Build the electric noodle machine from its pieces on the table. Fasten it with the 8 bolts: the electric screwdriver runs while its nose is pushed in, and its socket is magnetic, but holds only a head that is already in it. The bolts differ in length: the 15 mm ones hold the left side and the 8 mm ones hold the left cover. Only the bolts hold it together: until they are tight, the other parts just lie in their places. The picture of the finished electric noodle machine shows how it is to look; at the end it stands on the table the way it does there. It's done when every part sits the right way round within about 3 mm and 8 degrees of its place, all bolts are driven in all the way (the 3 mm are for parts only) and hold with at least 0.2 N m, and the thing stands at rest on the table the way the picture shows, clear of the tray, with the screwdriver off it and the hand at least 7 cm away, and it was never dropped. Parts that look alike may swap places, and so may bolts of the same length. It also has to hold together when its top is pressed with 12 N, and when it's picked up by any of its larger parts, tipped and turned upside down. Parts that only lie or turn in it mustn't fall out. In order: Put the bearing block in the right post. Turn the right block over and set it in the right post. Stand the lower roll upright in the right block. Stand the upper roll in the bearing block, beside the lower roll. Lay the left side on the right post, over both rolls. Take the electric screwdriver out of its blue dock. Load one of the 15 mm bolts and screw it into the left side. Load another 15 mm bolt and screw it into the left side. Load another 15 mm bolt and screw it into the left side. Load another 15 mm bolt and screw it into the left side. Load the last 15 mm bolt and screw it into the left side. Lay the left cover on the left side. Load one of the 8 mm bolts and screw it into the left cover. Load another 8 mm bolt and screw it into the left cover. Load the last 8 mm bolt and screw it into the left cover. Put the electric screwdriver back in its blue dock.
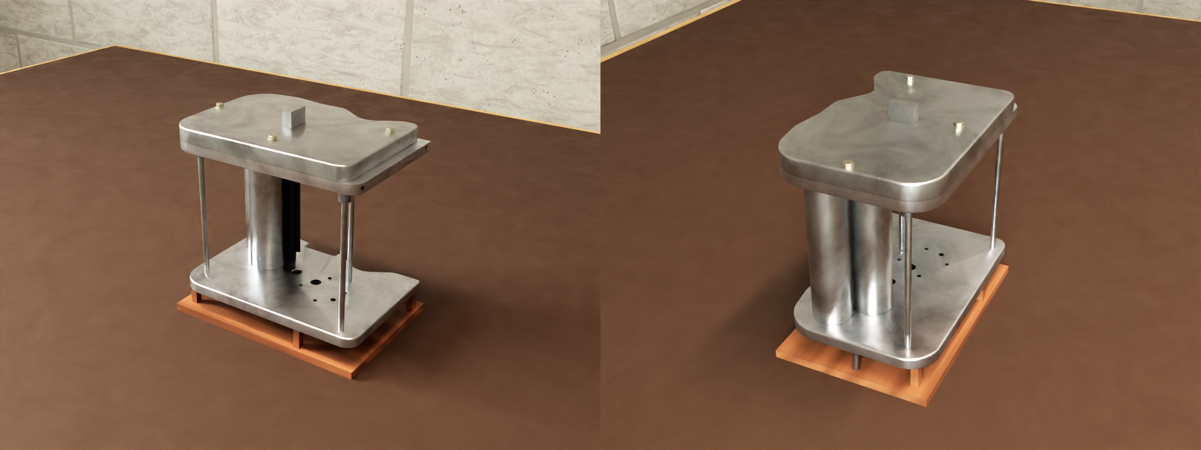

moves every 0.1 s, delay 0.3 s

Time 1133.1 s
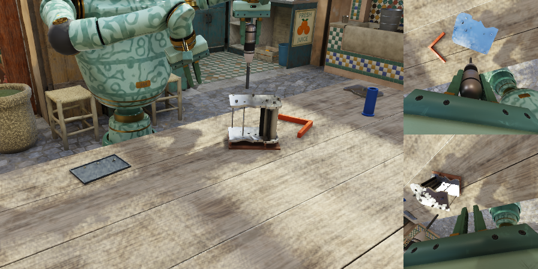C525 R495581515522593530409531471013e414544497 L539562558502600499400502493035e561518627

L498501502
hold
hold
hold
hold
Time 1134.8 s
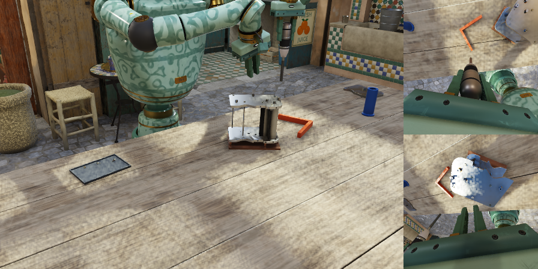C525 R550581545516593534418531453013e474544512 L584563597502600499403502474035e593519669

B515552538
B513544532
R498499499500500500500 B510534525
B507523517
B504511509
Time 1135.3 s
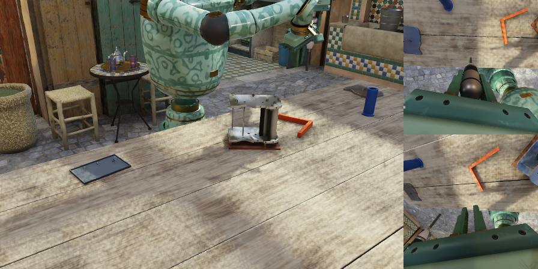C525 R588581576510593535425531441013e517544531 L614564632502600499408501460035e612519704

B502504504
B503504504
B506507506
B508511509
B511514513
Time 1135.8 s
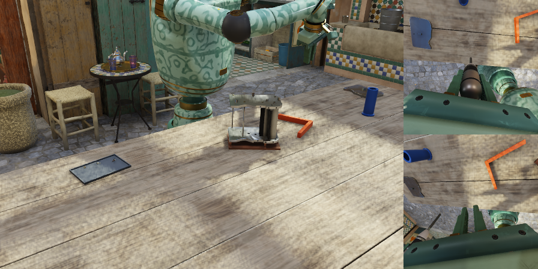C525 R596581583509593536428531438013e528543536 L619563640502600500410502457035e616519713

B514517516
B516520519
B517523521
B519526523
B521529525
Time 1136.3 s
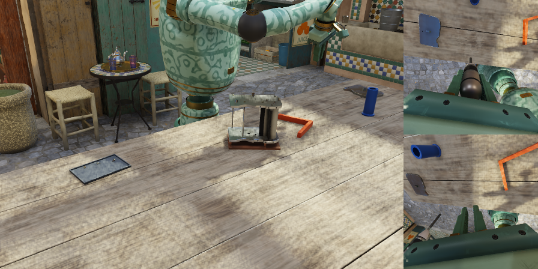C525 R609581592507593536431531434013e544543542 L630563651502600500412502452035e623519723

B523530527
B524531528
B524532529
B524533529
L499498501 B524533529
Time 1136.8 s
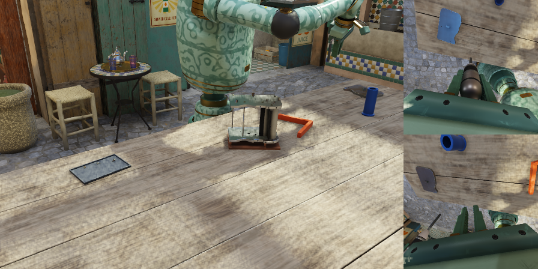C525 R632581610504593537437531428013e572543554 L647563670502600500417502444035e633519742

B524532529
B524531528
B523530527
B521529525
B520526523
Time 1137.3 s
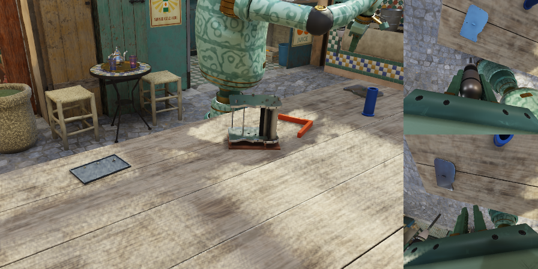C525 R656581633500593537446531422013e602543571 L665563695502600500424502435035e643519764

B518524521
B516521519
B514518517
B512515514
B509512510
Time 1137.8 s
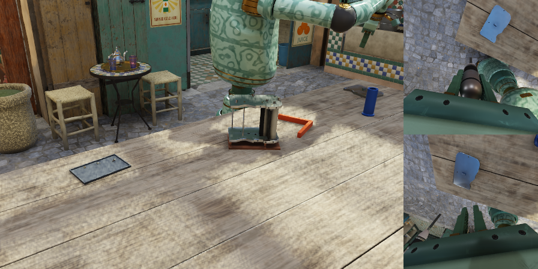C525 R674581654496593536453530417013e624543586 L677564717502600500430501429035e649519782

B506508507
B503504504
hold
hold
hold
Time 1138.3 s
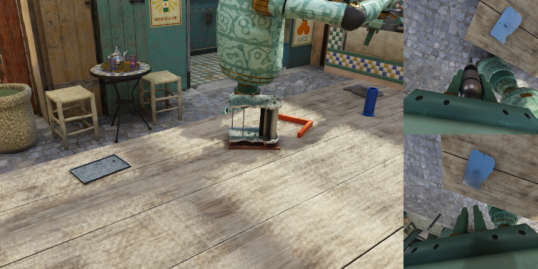C525 R680581662495593536455530416013e633543593 L681564724502600500432501427035e651519790

hold
hold
hold
hold
hold
hold
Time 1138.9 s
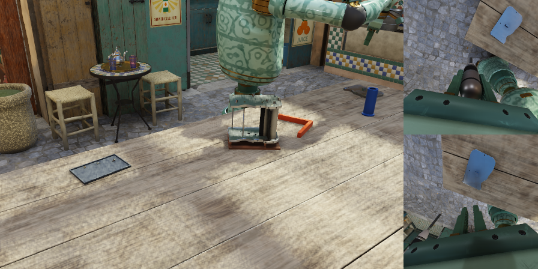C525 R680581662495593536455531416013e633543593 L681563724502600500432502427035e651519790

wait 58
R499500500500500500514
R501506500499496498500
R502514501497491496500
R505527502494483493500
R509538503491476490500
R509545503489471489500
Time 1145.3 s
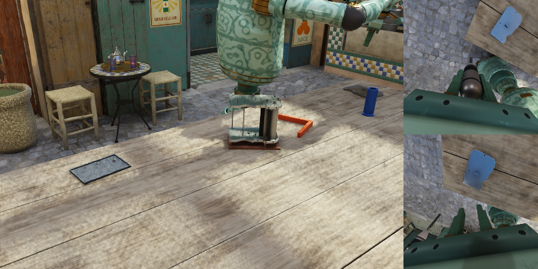C525 R680584662496594534461530413027e633545594 L681563724502600500432502427035e651519790

R509548502488469490500
R508549502488468492500
R508548502489470493500
R507541502490475494500
R505533501492481496500
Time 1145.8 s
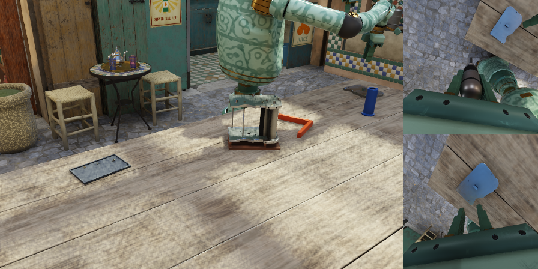C525 R686605662498599517509517402027e635556607 L681563724502600500432502427035e651518790

R503529501495486497500
R501528500496490498500
R500525500
R500521499
R500515499
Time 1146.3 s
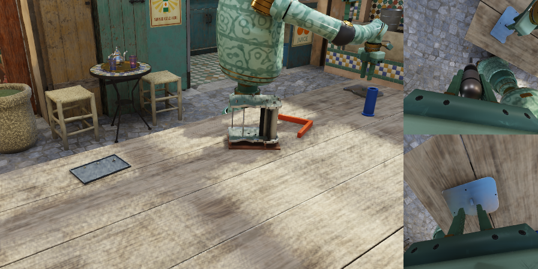C525 R689625663501600502545502411027e634564617 L681563724502600500432502427035e651519790

R499510500
R499507500
R500504500
R500502500
R499500500
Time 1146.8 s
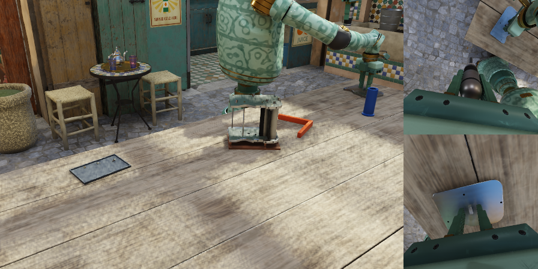C525 R689634663501600501547500412027e633567620 L681563724502600500432502427035e651519790

hold
hold
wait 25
R500499500500500500472
hold
hold
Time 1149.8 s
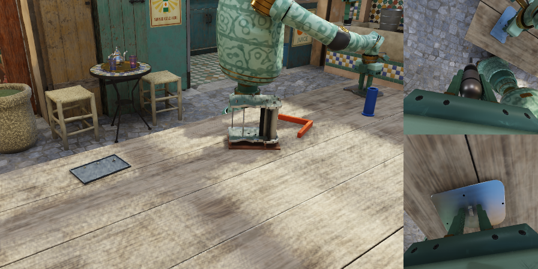C525 R689635663502600501547500412027e633567620 L681563724502600500432502427035e651519790

R499500500
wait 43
R499494500
R499486499
R501475499500496500500
R501467501500490500500
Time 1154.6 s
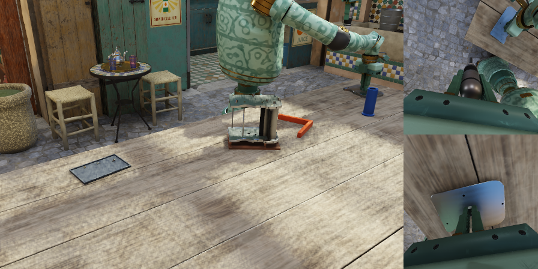C525 R689635663501600501547500412007e633567619 L681563724502600500432502427035e651519790

R502461504500482500500
R503460505500475500500
R503460506500470500500
R503462506499467500500
R504464506499466500500
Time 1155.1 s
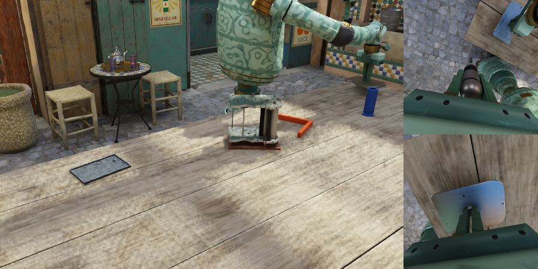C525 R690619664502600502563500423007e636560617 L681563724502600500432502427035e651519790

R505465506500465501500
R504465505500465500500
R504466505500465500500
R504467505500466500500
R504467504500467500500
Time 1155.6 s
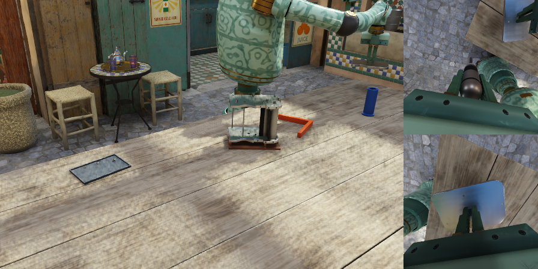C525 R694598667500600502598500481007e639550620 L681563724502600500432502427035e651519790

R503472504500472499500
R502479503499479499500
R500486503500486500500
R500491501500492500500
R500494500500496500500
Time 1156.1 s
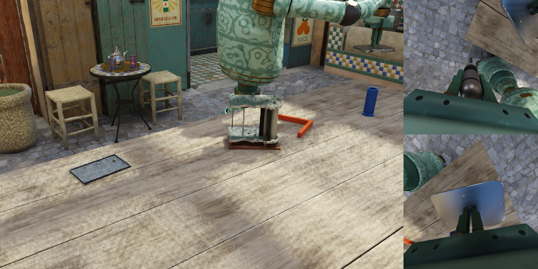C525 R696583671500600501594500534007e641543624 L681563724502600500432502427035e651519790

R500496500500497500500
hold
hold
hold
hold
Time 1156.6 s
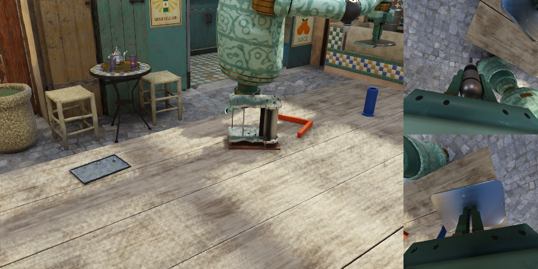C525 R697580671499600501590500543007e641541626 L681563724502600500432502427035e651519790

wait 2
B498497496
B495491490
B491486484
B488480478
B484475472
B481470467
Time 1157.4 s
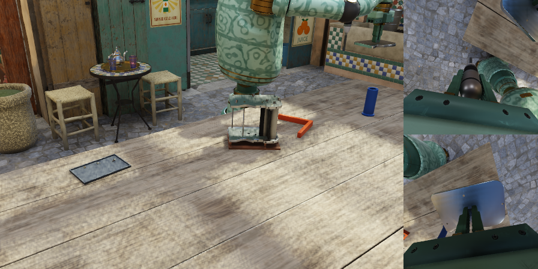C525 R694581665499600501591500541007e636541621 L679564718502600500430501429035e651519785

B478466461
B475461457
B472458453
B470455449
B469452446
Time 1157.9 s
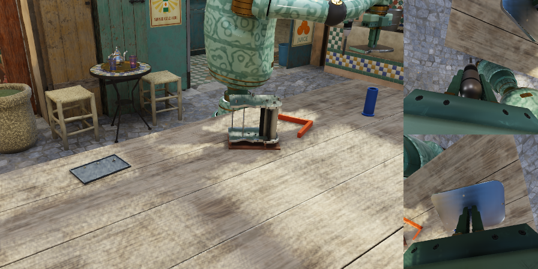C525 R675581634499600502596500528007e613541597 L667564688502600500421501438035e648519758

B468450444
B466450442
B465449441
R498498502 B466449442
B467450443
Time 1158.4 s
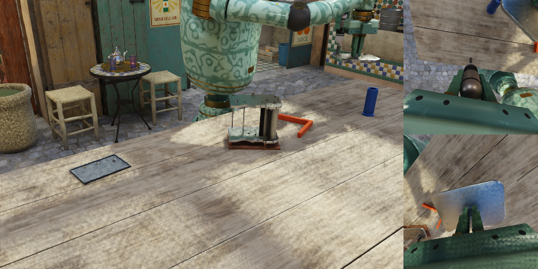C525 R639581591500600502600500509007e570541568 L642564646502600500411501455035e637519718

B468451445
B469453447
B471456450
B473459453
B476462458
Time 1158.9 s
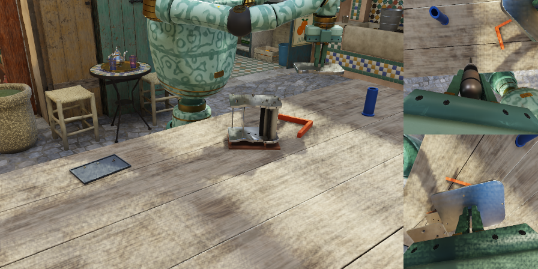C525 R592580556500600502599500488007e521541547 L607563609502600500403502475035e618519681

B479467463
B482471468
B485476473
B488482479
B492488486
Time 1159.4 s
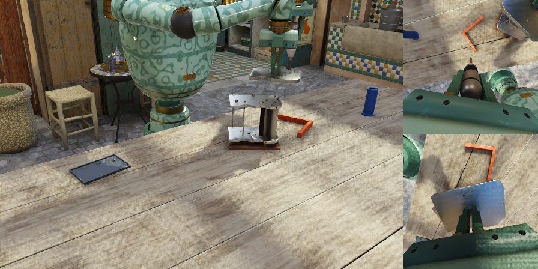C525 R555580537500600502596500473007e483541539 L578563587502600499401502490035e599519656

B496493493
hold
hold
hold
hold
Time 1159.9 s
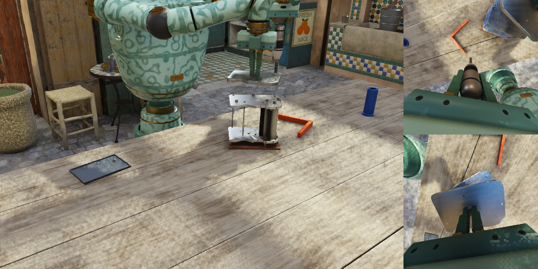C525 R543580532500600502595500469007e471541538 L568563581502600499400502494035e592519649

hold
hold
hold
hold
hold
hold
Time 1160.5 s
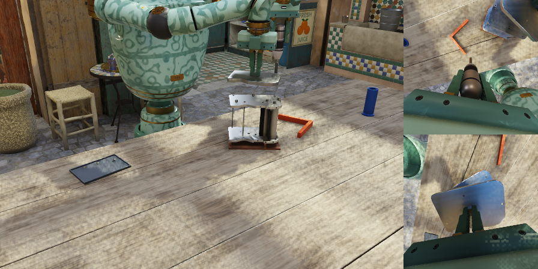C525 R544580532500600502595500469007e472541538 L568563581502600499400502494035e593519650

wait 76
R500499501500499500500
R501502501500495500500
R503505502500490500500
R505510503500485500500
R505514503499483500500
R504518502499486500500
R502519501500491499500
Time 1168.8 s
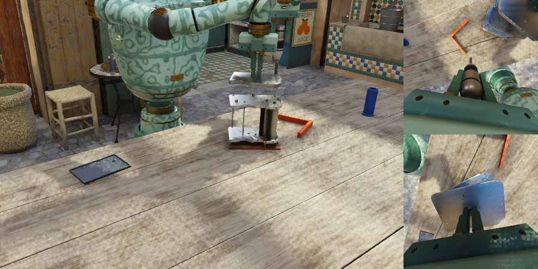C525 R546584533500600502599501485007e473543540 L568563581502600499400502494035e593519650

R501516500
R500512500
R499508501499500500500
R499505501
R499502500
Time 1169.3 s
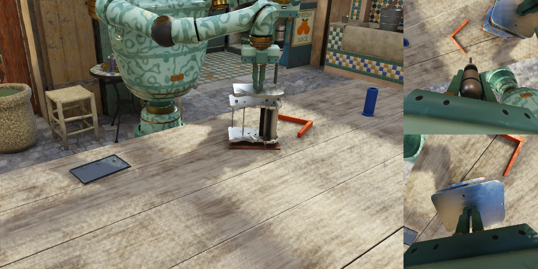C525 R547592534500600502600500497007e474548542 L568563581502600499400502494035e593519650

hold
hold
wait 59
R500501500
R500503501501500500500
R500504501
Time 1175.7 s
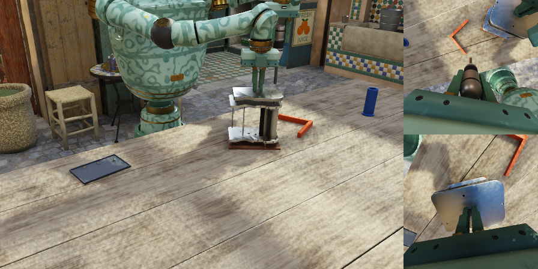C525 R547594534500600501600500497007e474549542 L568563581502600499400502494035e593519650

R499503500
R498503500
R498504501
R499504501
R499503500
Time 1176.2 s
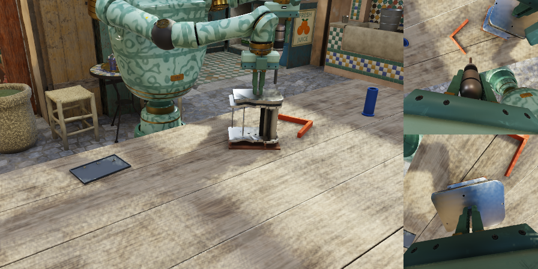C525 R547596534500600502600500497007e474550542 L568563581502600499400502494035e593519650

R499502500
R499502501
hold
R499499500
hold
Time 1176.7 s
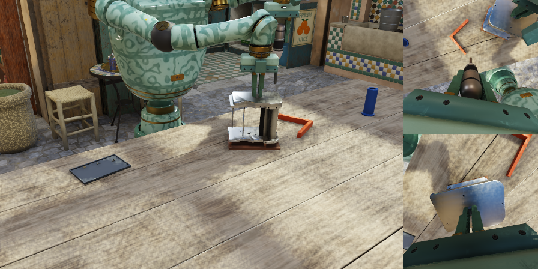C525 R546598534500600502600500497007e473552542 L568563581502600499400502494035e593519650

hold
R500499501
hold
hold
hold
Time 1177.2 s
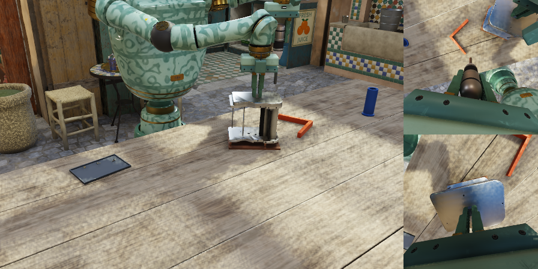C525 R546598534500600502600500497007e473552542 L568563581502600499400502494035e593519650

hold
hold
hold
hold
hold
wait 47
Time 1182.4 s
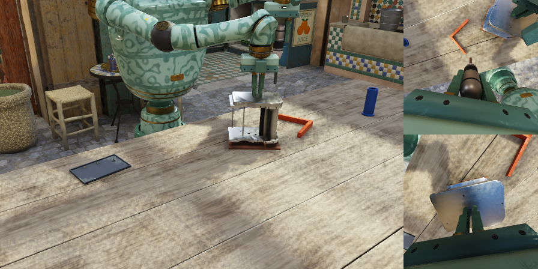C525 R547598534500600502600500497007e473552542 L568563581502600499400502494035e593519650

hold
hold
hold
R499499501500500500514
R499499501500500500512
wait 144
R499493500
R498486500
R493480499500501500500
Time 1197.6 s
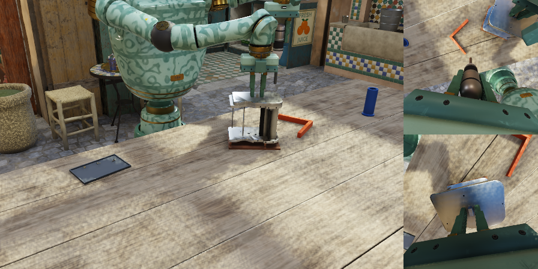C525 R546598534500600502600500497019e473552542 L568563581502600499400502494035e593519650

R485478496500503500490
R472483491500507499500
R459491486500510499500
R451498484501512500500
R448503484502513500500
